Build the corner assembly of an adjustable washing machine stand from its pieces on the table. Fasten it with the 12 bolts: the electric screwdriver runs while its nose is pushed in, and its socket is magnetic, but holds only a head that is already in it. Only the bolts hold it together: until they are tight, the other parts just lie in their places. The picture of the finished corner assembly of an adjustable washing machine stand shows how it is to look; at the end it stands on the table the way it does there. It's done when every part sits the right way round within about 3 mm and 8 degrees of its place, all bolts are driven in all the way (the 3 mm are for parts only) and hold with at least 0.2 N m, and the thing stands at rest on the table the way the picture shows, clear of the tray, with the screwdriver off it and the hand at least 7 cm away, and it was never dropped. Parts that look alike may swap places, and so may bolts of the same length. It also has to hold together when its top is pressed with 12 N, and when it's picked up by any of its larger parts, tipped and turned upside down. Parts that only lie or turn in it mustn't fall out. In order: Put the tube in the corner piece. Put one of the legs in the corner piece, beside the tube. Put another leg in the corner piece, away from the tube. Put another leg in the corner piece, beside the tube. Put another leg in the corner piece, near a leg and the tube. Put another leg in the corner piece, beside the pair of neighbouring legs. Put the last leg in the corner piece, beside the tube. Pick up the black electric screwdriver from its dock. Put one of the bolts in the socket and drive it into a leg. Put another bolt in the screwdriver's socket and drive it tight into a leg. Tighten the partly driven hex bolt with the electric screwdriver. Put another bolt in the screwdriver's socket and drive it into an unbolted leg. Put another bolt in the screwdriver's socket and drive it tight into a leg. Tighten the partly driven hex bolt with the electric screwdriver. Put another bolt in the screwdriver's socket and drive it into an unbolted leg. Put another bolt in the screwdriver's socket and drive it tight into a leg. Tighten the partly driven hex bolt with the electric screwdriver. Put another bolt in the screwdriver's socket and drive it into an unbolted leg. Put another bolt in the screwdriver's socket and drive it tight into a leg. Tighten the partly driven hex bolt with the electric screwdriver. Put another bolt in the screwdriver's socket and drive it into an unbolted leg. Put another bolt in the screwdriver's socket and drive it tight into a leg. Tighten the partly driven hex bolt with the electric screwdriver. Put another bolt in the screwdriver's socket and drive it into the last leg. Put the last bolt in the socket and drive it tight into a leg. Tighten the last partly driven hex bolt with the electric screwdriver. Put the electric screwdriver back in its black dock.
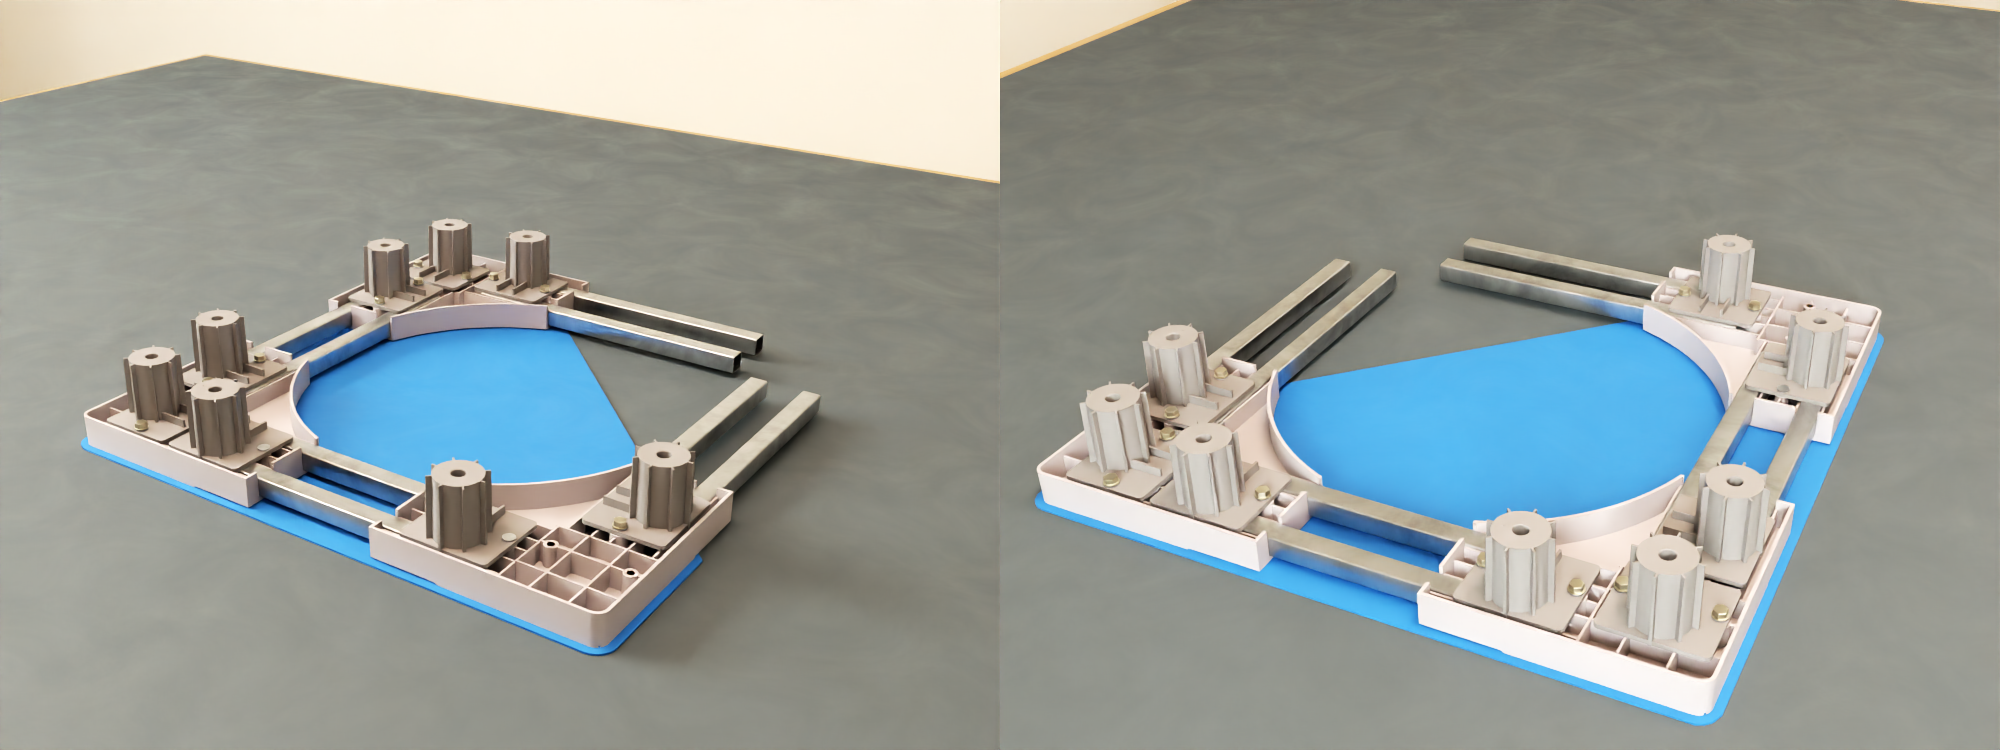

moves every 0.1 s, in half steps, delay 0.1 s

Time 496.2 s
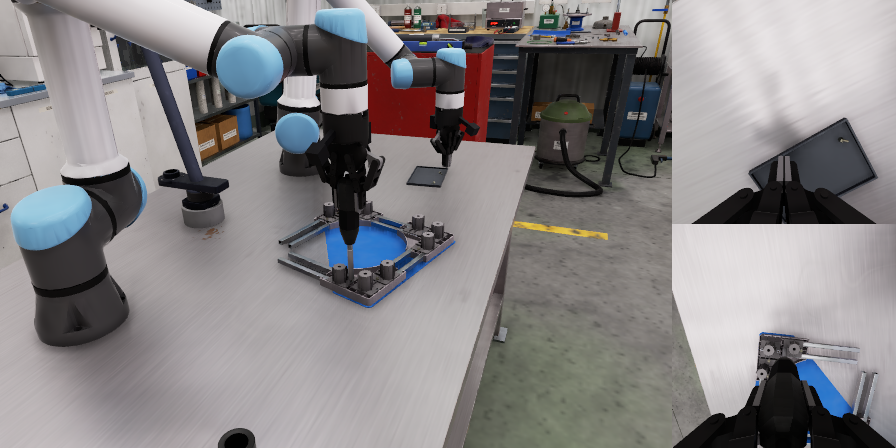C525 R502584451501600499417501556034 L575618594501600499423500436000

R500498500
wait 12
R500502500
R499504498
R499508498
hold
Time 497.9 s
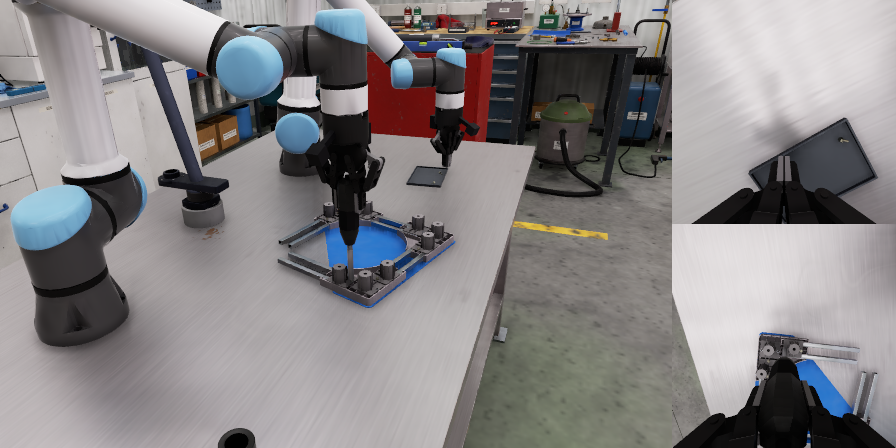C525 R502585451501600500417501556034 L575618594501600499423500436000

R498508501
R498508501
R499508498
R499508498
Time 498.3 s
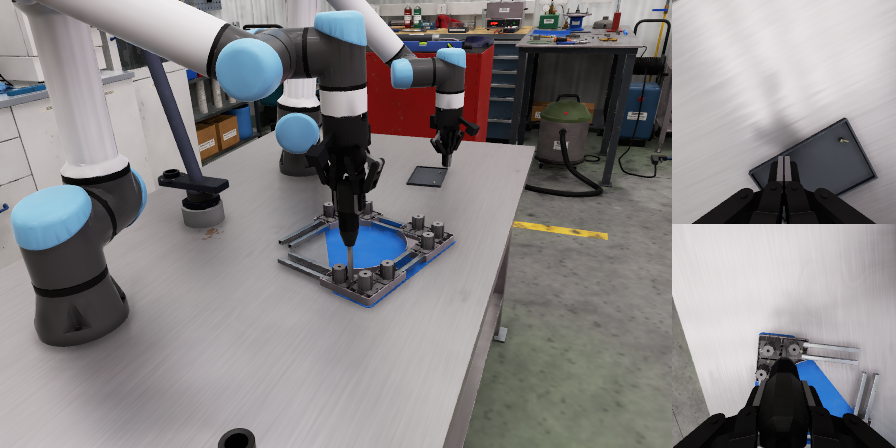C525 R502585451501600499417501556034 L575618594501600499423500436000

hold
hold
hold
hold
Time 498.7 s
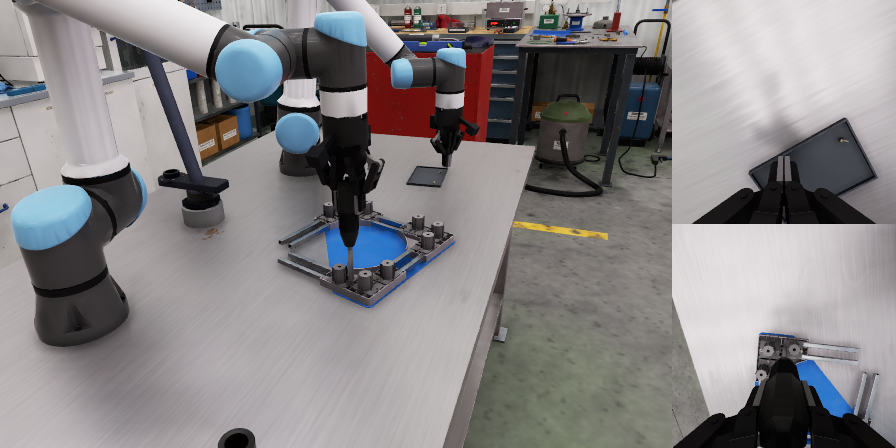C525 R502585451501600500417501556034 L575618594501600499423500436000

hold
hold
hold
hold
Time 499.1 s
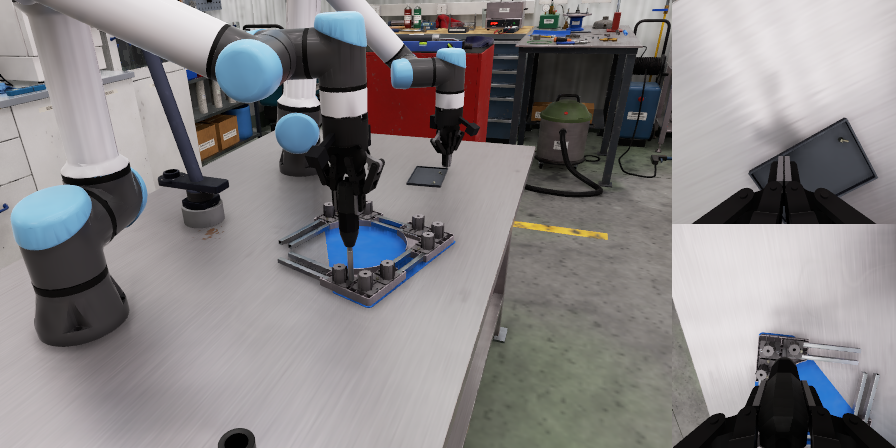C525 R502585451501600500417501556034 L575618594501600499423500436000

R500508500
hold
hold
hold
